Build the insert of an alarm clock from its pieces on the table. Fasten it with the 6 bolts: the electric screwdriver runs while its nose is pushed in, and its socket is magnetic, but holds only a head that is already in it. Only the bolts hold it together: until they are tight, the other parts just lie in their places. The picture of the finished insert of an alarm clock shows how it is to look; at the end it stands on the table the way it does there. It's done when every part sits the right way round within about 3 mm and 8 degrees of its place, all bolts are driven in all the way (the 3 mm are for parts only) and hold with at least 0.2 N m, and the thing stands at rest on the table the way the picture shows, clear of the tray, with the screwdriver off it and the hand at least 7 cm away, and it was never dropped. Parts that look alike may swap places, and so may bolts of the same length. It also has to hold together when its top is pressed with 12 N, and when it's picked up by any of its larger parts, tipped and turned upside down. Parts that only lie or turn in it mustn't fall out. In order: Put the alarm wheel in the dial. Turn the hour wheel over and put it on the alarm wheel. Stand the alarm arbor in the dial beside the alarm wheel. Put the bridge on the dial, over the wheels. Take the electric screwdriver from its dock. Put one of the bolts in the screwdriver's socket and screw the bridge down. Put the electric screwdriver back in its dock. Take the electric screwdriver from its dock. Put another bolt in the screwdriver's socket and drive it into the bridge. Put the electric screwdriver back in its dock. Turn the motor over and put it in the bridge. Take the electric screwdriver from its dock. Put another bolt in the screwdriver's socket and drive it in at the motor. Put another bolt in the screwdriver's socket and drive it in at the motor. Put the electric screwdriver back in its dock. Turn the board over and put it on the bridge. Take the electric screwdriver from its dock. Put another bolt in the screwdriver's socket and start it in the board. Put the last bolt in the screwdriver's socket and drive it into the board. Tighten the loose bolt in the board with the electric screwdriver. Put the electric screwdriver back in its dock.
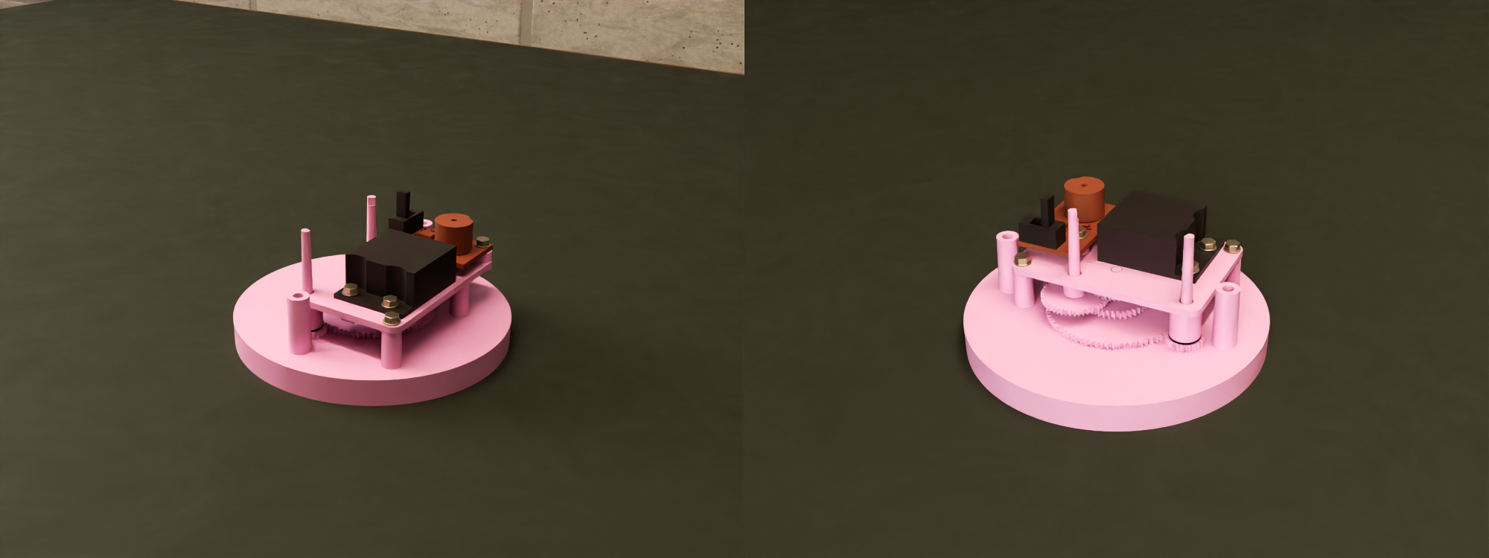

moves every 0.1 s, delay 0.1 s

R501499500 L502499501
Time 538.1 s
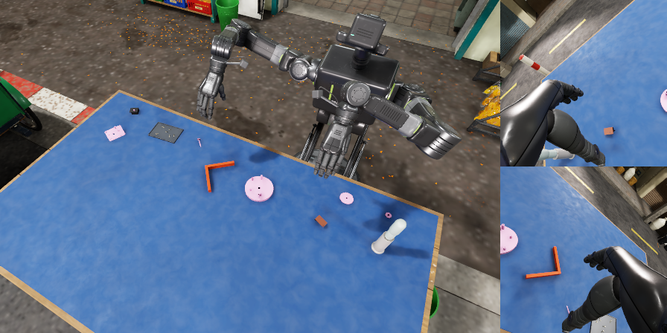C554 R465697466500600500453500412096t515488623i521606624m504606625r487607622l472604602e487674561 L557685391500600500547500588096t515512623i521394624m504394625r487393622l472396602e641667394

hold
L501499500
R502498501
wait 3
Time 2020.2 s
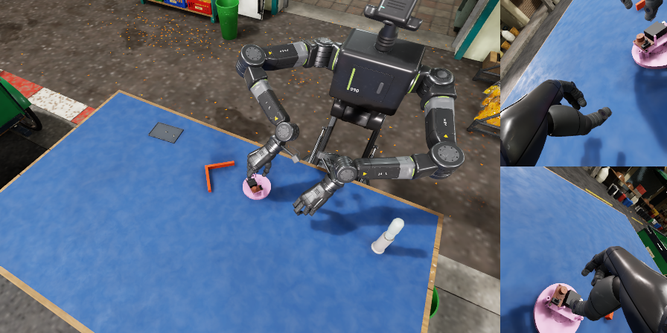C554 R505735407491600497410490457028t515517624i515577626m506543574r490540566l479539559e499661487 L551743379500600501589500545003t570439605i523423610m505419617r488449590l479455574e652686388

Lt495477482i500498497m500497495l492482510
Lt495492494r500490503l498491504
Lt497496497l499495502
Lt498498500
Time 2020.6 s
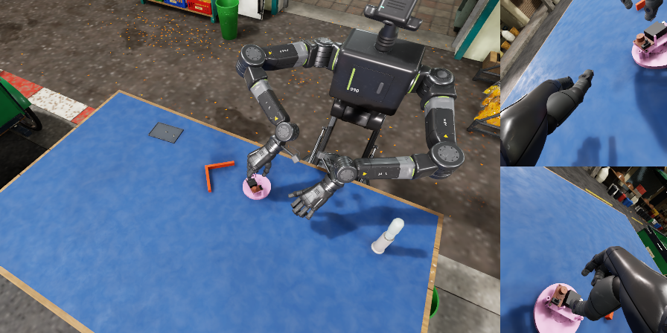C554 R505735407491600497410490457028t515517624i515577626m506543574r490540566l479539559e499661487 L551743379500600501589500545000t566406580i523420605m505416611r487425605l469434591e652686388

Lt499499500
hold
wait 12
L504496499501500501500
L508492497502499503500
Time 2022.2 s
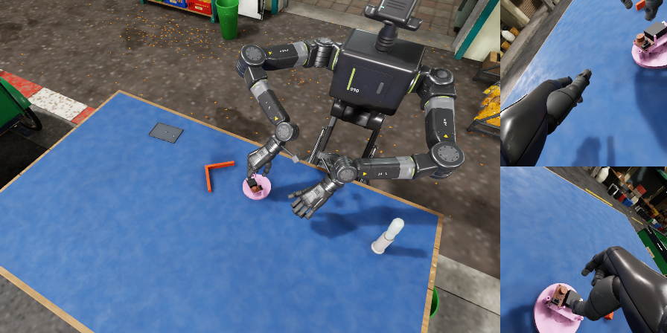C554 R505735407491600497410490457028t515517624i515577626m506543574r490540566l479539559e499661487 L551743379500600501589500545000t564404580i523420605m505416611r487422606l468432591e652686388

L513487493505498506500
L518482490508498509500e528498495
L524477485510498512500
L528474483512497513500
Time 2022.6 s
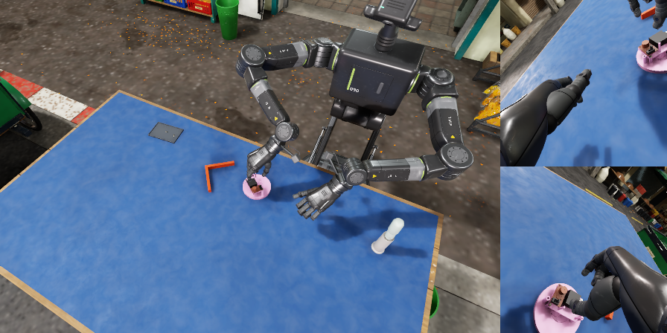C554 R505735407491600497410490457028t515517624i515577626m506543574r490540566l479539559e499661487 L556738376490599509588505548000t564404580i523420605m505416611r487422606l468432591e664685386

L530473481513497514500
L530473481513497514500
L530472481513496514500
L529472483512496514500
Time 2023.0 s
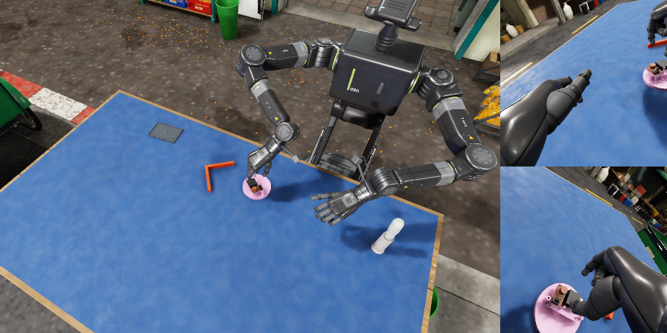C554 R505735407491599497410490457028t515517624i515577626m506543574r490540566l479539559e499661487 L567726368470592525584513553000t564404580i523420605m505416611r487422606l468432591e681687387

L528472483512497515500e530505507
L527473483513497515500
L528473483513497514500
L530474484513497514500
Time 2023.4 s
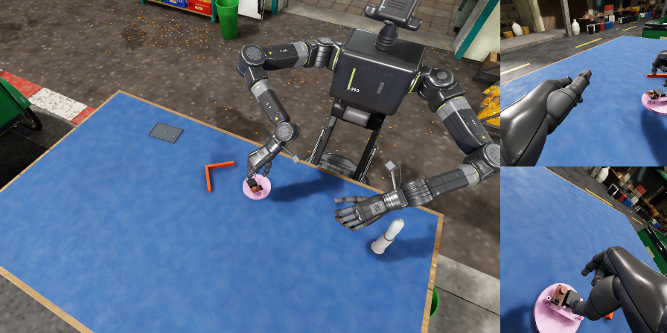C554 R505735407491599497410490457028t515517624i515577626m506543574r490540566l479539559e500661487 L578714361450577539577519560000t564404580i523420605m505416611r487422606l468432591e693690390

L530478484513497514500
L530485484513497515500
L529494484513497515500
L529502484513497514500
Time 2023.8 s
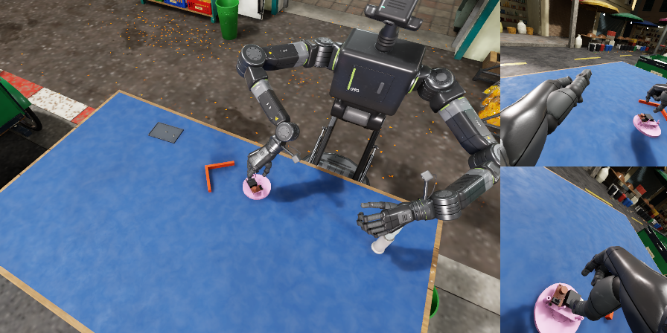C554 R505735407491599497410490457028t515517624i515577626m506543574r490540566l479539559e499661487 L590706354434557549570523568000t564404580i523420605m505416611r487422606l468432591e700697394

L528507484513497514500
L528509486513497514500
L526510487512497514500
L526510486512497515500e495529512
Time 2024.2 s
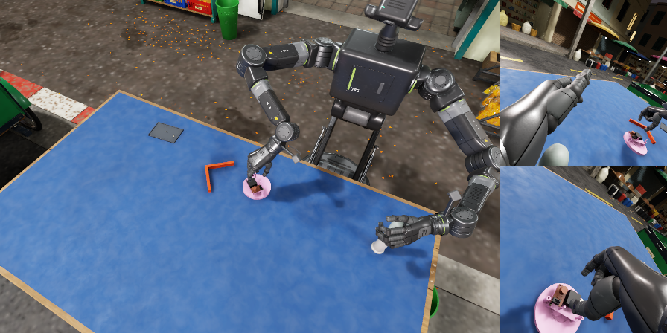C554 R505735407491599497410490457028t515517624i515577626m506543574r490540566l479539559e499661487 L602708347422533554562523575000t564404580i523420605m505416611r487422606l468432591e703706399

L525510485513497515500e489533513
L526510485513497514500e486531512
L525508486513497514500e485526511
L525508487513497514500e483523509
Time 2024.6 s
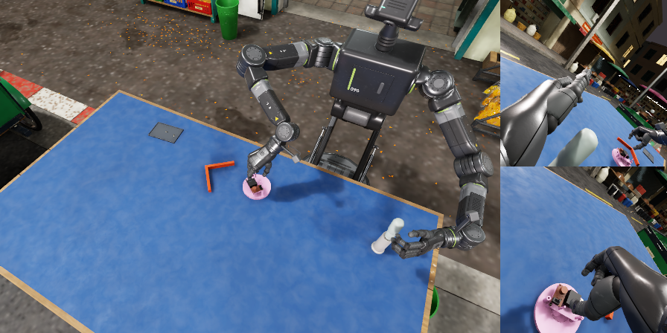C554 R505735407491599497410490457028t515517624i515577626m506543574r490540566l479539559e499661487 L613711340416506553553521582000t564404580i523420605m505416611r487422606l468432591e698719404

R500499501 L523509487512497513500
L522508488510497512500e483514504
L518505491508498510500
L512504495506499507500e488507502
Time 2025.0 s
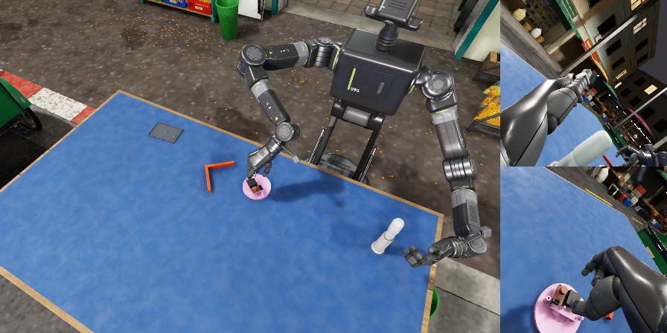C554 R505735407490599497410490457028t515517624i515577626m506543574r490540566l479539559e500661487 L623714334415480548546515588000t564404580i523420605m505416611r487422606l468432591e692725407

L506501497504499504500
hold
hold
hold
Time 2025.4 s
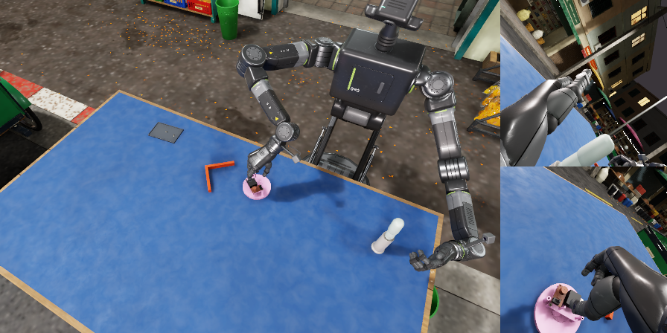C554 R505735407490599497410490457028t515517624i515577626m506543574r490540566l479539559e500661487 L625715332415475546544514589000t564404580i523420605m505416611r487422606l468432591e691726407

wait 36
L500498502
L498499507
L494499513e498512510
L489499519499500501500
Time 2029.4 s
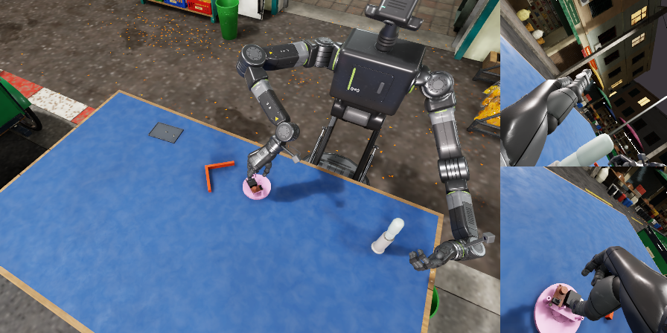C554 R505735407490599497410490457028t515517624i515577626m506543574r490540566l479539559e500661487 L624715334415475547545514588000t564404580i523420605m505416611r487422606l468432591e691728409

L484499524
L482499525
L481499523
L482500521
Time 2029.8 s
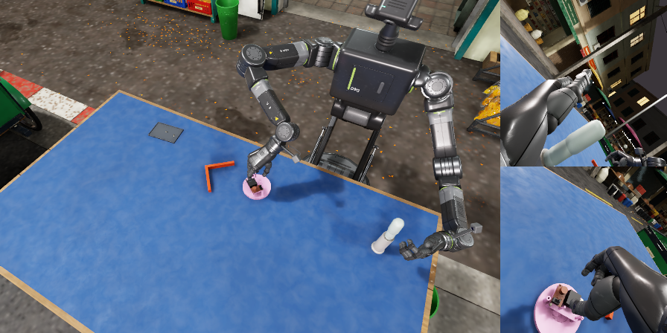C554 R505735407491599497410490457028t515517624i515577626m506543574r490540566l479539559e500660487 L618715343415475547544515588000t564404580i523420605m505416611r487422606l468432591e692735417

L485500521
L489499518
L493498514
L496498512
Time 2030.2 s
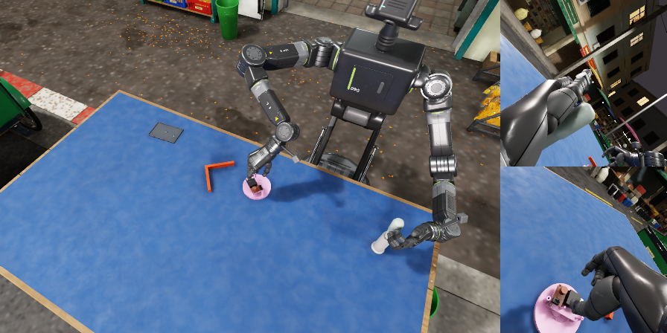C554 R505735407491599497410490457028t515517624i515577626m506543574r490540566l479539559e500660487 L612715351415475547544515588000t564404580i523420605m505416611r487422606l468432591e693738422

L498499512
L498499512
L498499511
L498499508
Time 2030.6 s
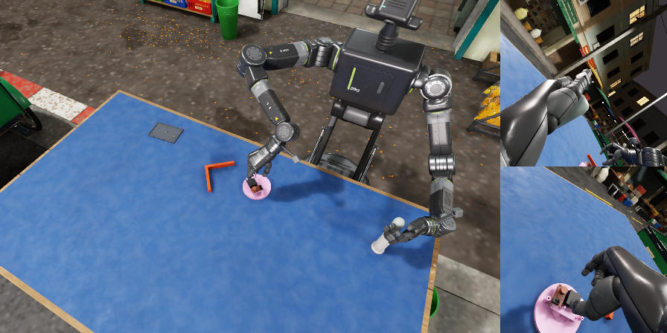C554 R505735407491599497410490457028t515517624i515577626m506543574r490540566l479539559e500660487 L611715355415475547544515588000t564404580i523420605m505416611r487422606l468432591e694740425

hold
hold
Li500505498m500506498r500505498
Li499513493m500515492r501513492
Li499512493m500514492r501513492
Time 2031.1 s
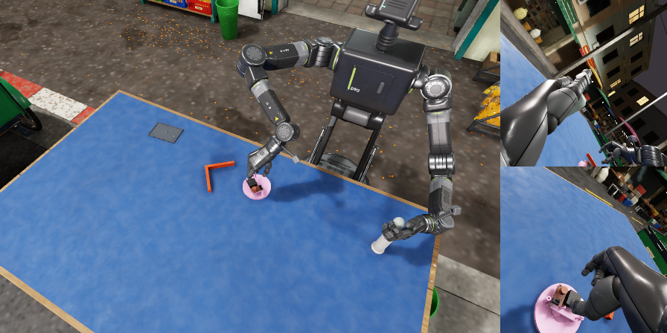C554 R505735407490599497410490457028t515517624i515577626m506543574r490540566l479539559e500660487 L610715357415475547544515588000t564404580i523422604m505419610r487425605l468431591e694740425

Li500498501m500513491r500512491
Lm500511490r500510490
Lm500510489r500509490
Li500504497m500504496r500504496l501504497
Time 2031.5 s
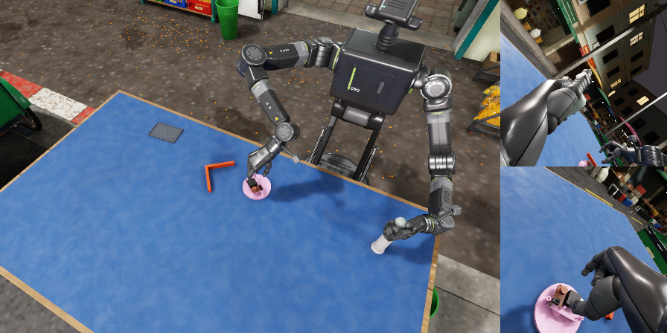C554 R505735407490599497410490457028t515517624i515577626m506543574r490540566l479539559e500660487 L610715356415475547544515588000t564404580i523424603m505437597r488441592l468431591e694740425

Li500505497m500502498l501505496
Lt498499500i500505497m500502498r500502498
Lt497499500i500505497l500504498
Li500506496m500503496r500502497l500504498
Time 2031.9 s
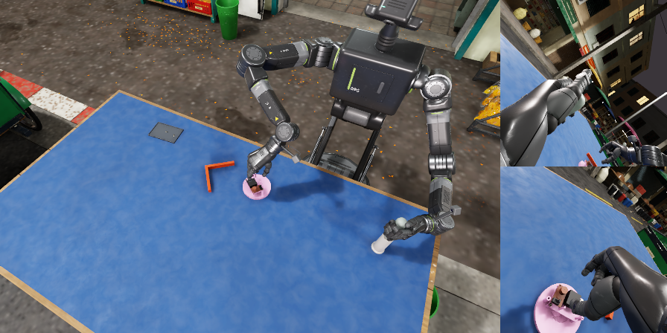C554 R505735407491599497410490457028t515517624i515577626m506543574r490540566l479539559e500660487 L610715356415475547545515588000t564404580i523429600m505439595r487444590l469436587e694740425

Lt497499499i500506496m500503496r500503496l501504498
L499499501501500500500t496498499i500505496m500503496l501503498
L498500500t495498499r501502497l501503498
Lt495498499i500503498m500502497r501502497
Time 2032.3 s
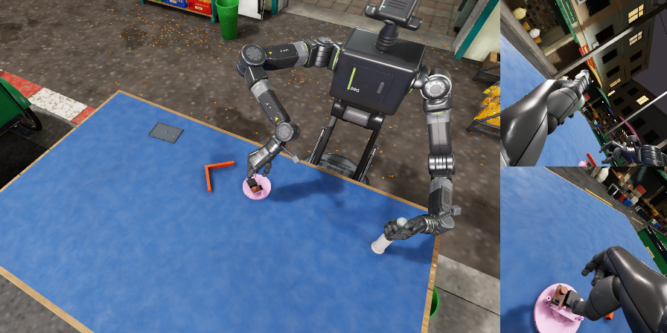C554 R505735407491599497410490457028t515517624i515577626m506543574r490540566l479539559e500660487 L610715356415476547545515588000t559402579i523435596m505442592r487446587l469440585e694739424

Lt497499499i500503497m500502497
Lt501500500m500502497l500501499
L500497502t504502501i499503497m500502497r500502497l500501499
L501492502t506503502m500502497l500501499e505498498
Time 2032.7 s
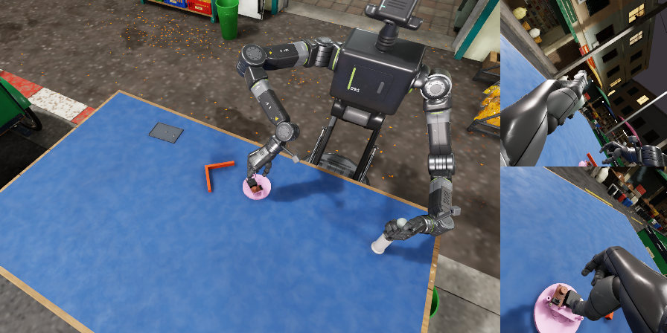C554 R505735407491599497410490457028t515517624i515577626m506543574r490540566l479539559e500660487 L609715356415476547545515588000t558401578i523437594m505444591r488447586l470442583e694739424

L501487502t506503501i500503497m500502497l500501499
L500482501i500503497m500502497r500502497
L498475501m500502497l500501499
L497467499501500499500i500503497m500502497l500501499
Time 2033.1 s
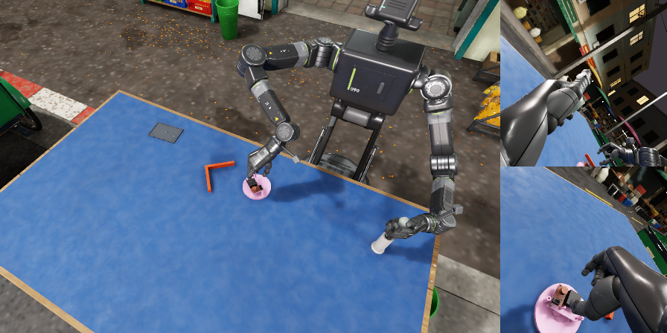C554 R505734407490599497410490457028t515517624i515577626m506543574r490540566l479539559e500661487 L610710356415475547545514588000t564404579i522440592m505447588r488450584l470443582e696738423

L496461497501500498500m500502497r500501497
L497458497500499498500i500503497m500502497r500501497l500501499e512481483
L497458498500499498500m500502497r500501497
L497459499i500502497m500502497r500501497l500501499
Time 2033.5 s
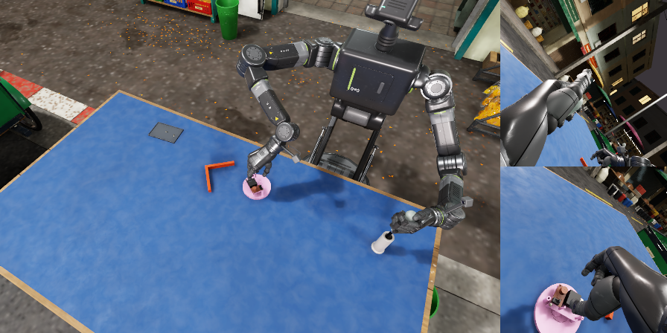C554 R505735407491599497410490457028t515517624i515577626m506543574r490540566l479539559e500661487 L608695354415477546545512589000t565405579i522442590m505449587r488452583l470444581e701730416

L497465500500499499500i500502497m500502497r500501497
L498472501i500502497m500502496r500501497l500501499
L500481501500500499500i500502497r500501497
L500491501i500502497r500501497
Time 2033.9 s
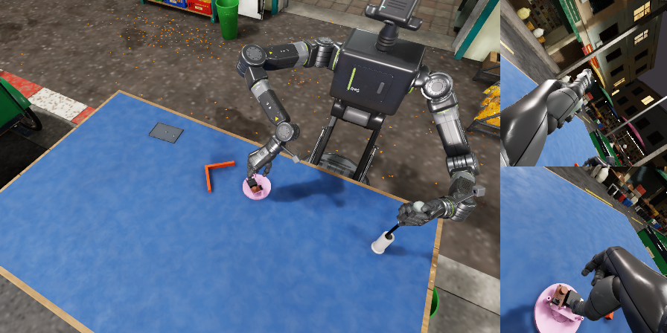C554 R505735407490599497410490457028t515517624i515577626m506543574r490540566l479539559e500661487 L607682354414478546544511589000t565405579i522443590m505451585r488454582l470445580e703725412

L500497501499500499500i500502497m500502496r500501497l501501499
Li500502497r500501497
Li500502497r500501497
Li500502497r500501497l500501499
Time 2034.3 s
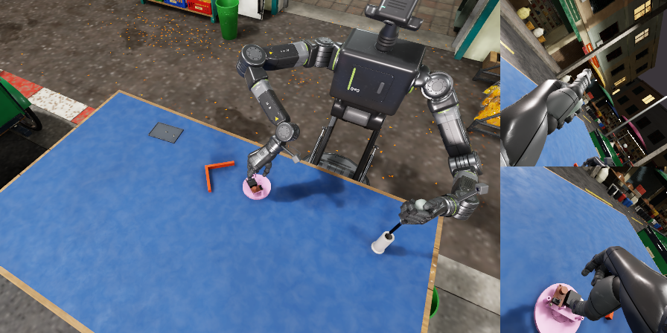C554 R505735407490599497410490457028t515517624i515577626m506543574r490540566l479539559e500661487 L607681354414479546545511589000t565405579i522445589m505452584r488455581l471446579e703724411

Li500502497m500502496
Li500502497r500501497
Li500502497l500501499
Li500502497r500501497
